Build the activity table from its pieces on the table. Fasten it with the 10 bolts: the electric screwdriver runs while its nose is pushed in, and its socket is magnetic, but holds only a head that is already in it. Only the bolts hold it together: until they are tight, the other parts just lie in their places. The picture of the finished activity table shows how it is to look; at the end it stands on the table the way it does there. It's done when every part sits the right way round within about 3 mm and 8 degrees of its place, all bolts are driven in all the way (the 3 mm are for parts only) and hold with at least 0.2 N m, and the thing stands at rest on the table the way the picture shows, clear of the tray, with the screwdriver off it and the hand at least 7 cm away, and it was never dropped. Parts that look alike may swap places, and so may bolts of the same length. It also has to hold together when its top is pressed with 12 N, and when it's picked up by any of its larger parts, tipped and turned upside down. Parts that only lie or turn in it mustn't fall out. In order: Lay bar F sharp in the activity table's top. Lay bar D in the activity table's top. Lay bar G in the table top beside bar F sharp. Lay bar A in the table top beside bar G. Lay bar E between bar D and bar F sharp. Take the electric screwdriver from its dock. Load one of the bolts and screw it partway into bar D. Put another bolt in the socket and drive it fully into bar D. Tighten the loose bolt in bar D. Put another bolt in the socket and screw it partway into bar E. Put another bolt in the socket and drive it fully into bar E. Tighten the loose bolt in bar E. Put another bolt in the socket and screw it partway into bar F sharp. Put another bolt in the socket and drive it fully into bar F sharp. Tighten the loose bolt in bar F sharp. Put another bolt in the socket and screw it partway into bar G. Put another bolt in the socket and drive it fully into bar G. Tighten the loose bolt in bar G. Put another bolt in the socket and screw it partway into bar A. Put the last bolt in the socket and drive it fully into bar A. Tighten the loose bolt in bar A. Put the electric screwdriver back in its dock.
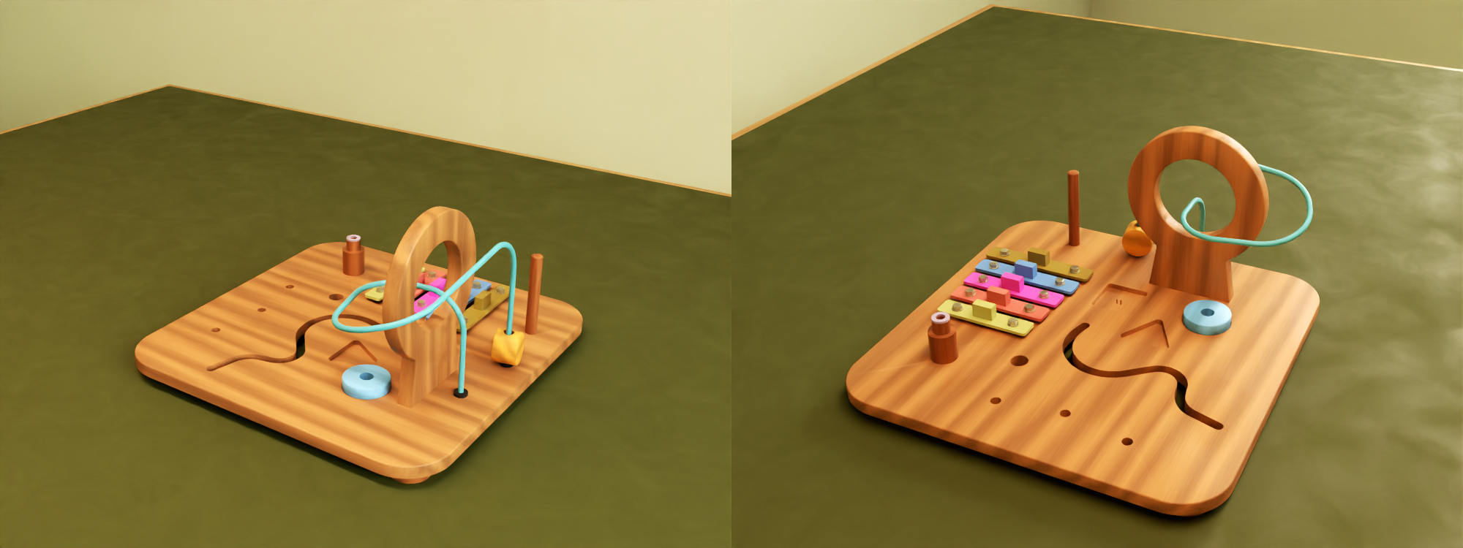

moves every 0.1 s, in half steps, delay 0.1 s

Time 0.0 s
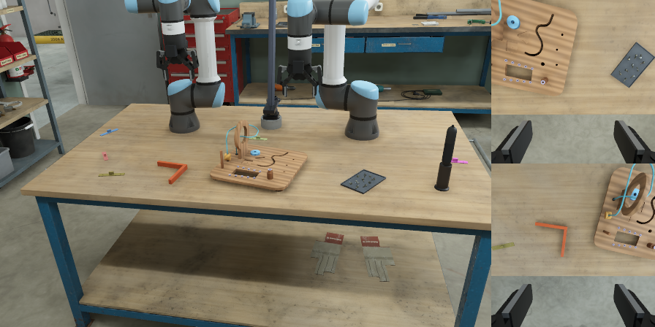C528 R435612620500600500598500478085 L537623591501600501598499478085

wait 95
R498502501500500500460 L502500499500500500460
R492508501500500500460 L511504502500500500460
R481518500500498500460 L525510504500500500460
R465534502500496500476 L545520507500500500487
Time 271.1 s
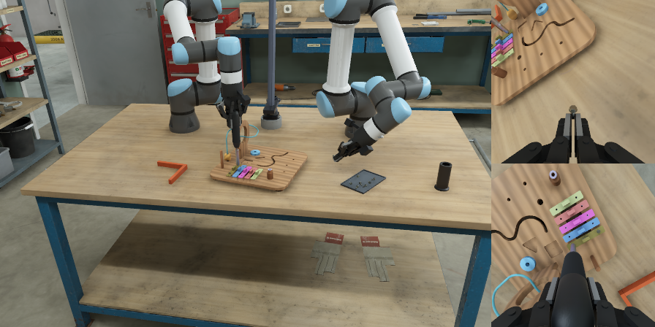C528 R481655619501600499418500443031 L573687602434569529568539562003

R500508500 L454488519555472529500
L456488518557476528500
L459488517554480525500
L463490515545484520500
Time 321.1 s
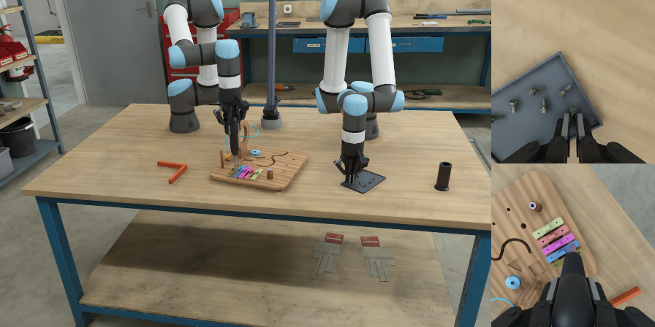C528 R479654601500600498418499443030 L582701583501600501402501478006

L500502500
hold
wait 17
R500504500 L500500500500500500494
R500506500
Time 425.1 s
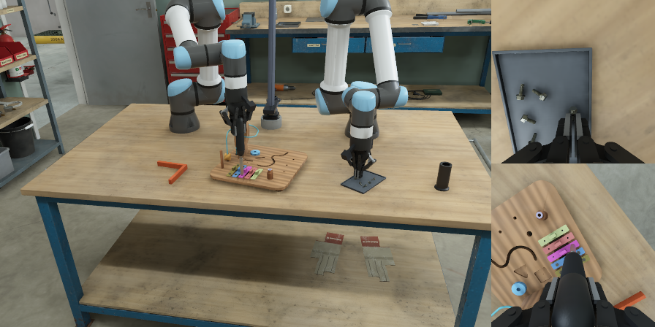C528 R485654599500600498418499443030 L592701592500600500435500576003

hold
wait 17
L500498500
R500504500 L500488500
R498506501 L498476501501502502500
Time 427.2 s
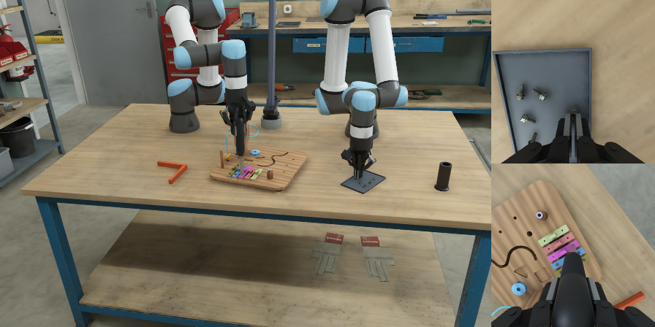C528 R485654599500600498418499443030 L592700592500600500435500576003

R498508501 L492464503505506509500
L484460508508514516500
R500508500 L471470515511526530500
L460482519511536543500
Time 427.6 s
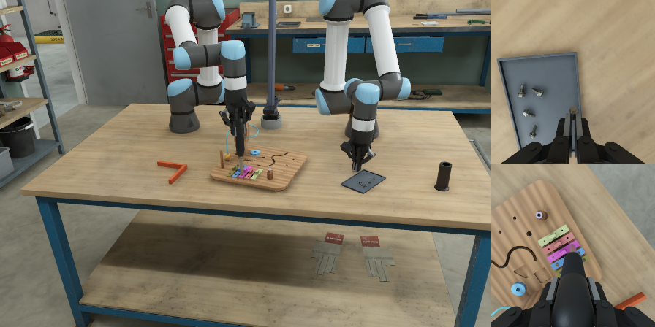C528 R485655599501600498418499443030 L588693594488599506444489582003

L454488521510538552500
L454488521507538555500
L454488521506538557500
L454488521502538559500
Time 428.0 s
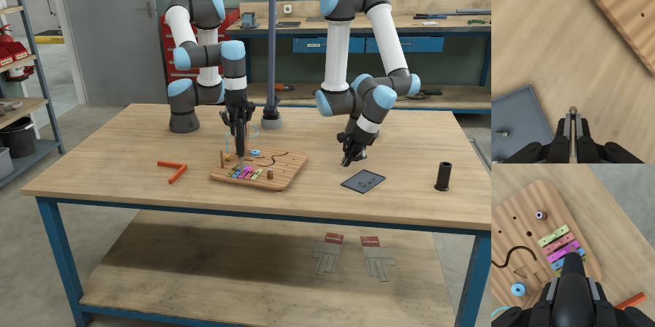C528 R485655599501600498418499443030 L579690598459590517474470592003

L455486523498536560500
L455486523495532562500
L454486521493528562500
L454486521491526563500
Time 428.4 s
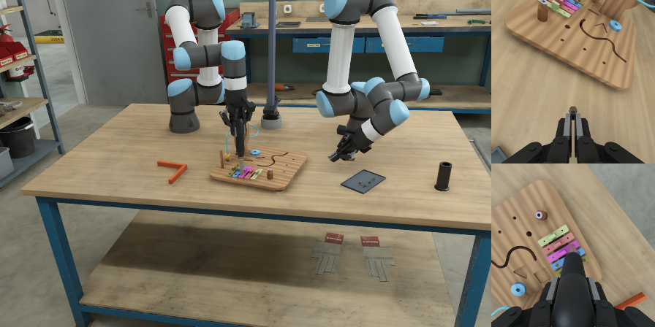C528 R485655599501600498418499443030 L570687603431566529511470595003

R500506500 L457486522488522562500
L460486519487518558500
L464488517490512548500
L469490515493508534500
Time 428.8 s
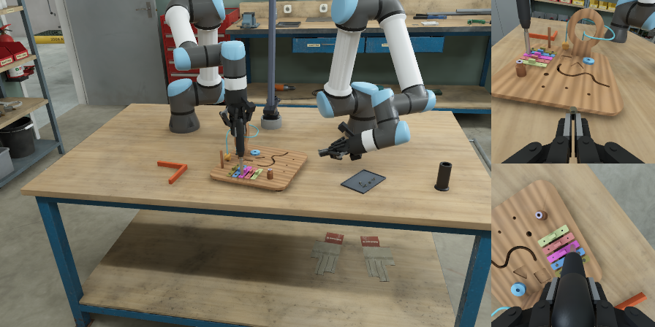C528 R485655599501600498418499443030 L560684607414535536535489593003

R500502500 L472492512494504525500
R500500500 L476492509495502517500
R500498500 L480494509499502509500
R500498500 L484496508499502504500
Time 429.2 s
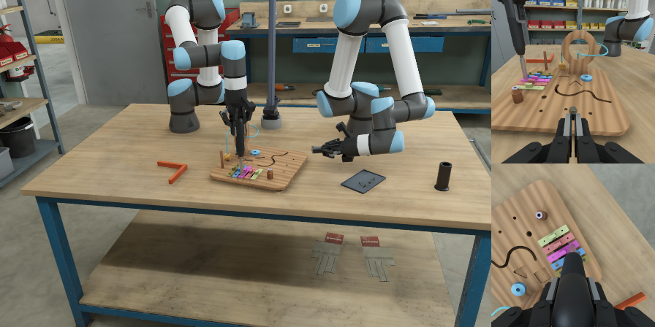C528 R485655599501600498418499443030 L555682609410522538539499592003

R500498500
hold
L500500500
hold
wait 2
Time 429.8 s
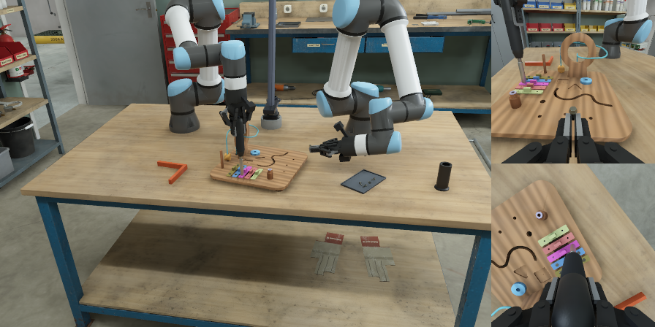C528 R485655599501600498418499443030 L553681610410521538539499592003

hold
R500496500
R500490500
R503482501
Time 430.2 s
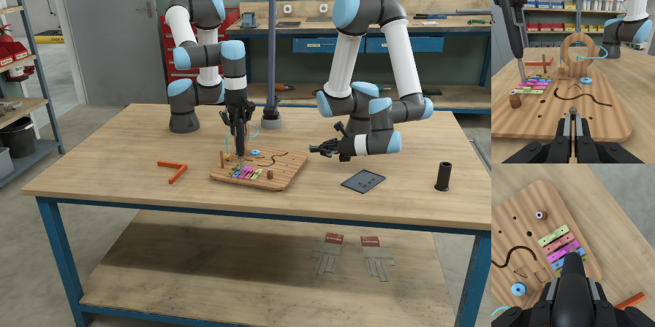C528 R485655599501600498418500443030 L553681610410521538539499592003

R510472503500494500500
R521468505500486500500
R539470507500472500500
R557474511500458500500
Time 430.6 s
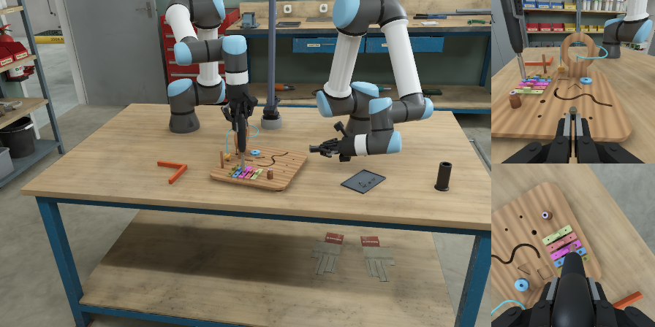C528 R487650599501600498421499439030 L553681610410521538539499592003

R575474513500446500500
R585470516500438500500
R589470517500434500500
R589470517500434500500
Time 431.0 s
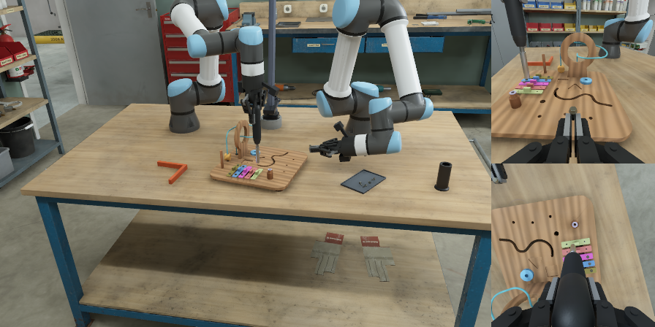C528 R505643603501600499455499411030 L553681610410521539539499592003

R589470517502436499500
R591470516502436499500
R588472515501436497500
R588472515501436497500
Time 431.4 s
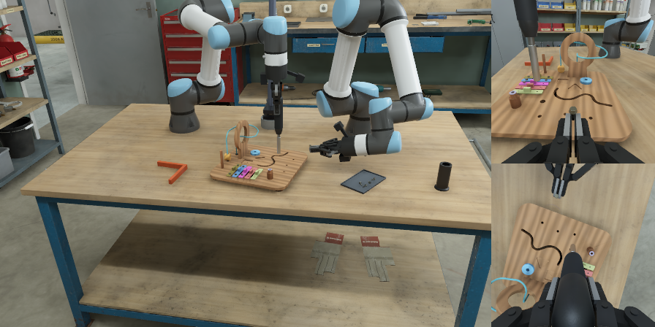C528 R524637606501600500503500400030 L553681610410521539539499592003

R582474515499440498500
R573476514499448498500
R559480511499458498500
R548486508501466497500
